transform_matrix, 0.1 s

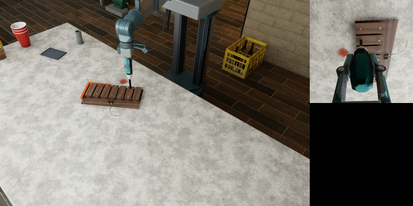R 769 253 159, 1 1 -100, 80 60 1, 33. Base. Camera 1465 1122 936, -52 -51 -68, -70 72 0
matrix: -0.600 0.800 0.009 0.769 0.800 0.600 0.007 0.253 0.000 0.011 -1.000 0.159; gripper: 0.033
base: 0.000 0.000 0.000

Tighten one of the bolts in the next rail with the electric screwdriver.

matrix: -0.599 0.801 0.006 0.770 0.801 0.599 0.005 0.253 0.000 0.008 -1.000 0.155; gripper: 0.015
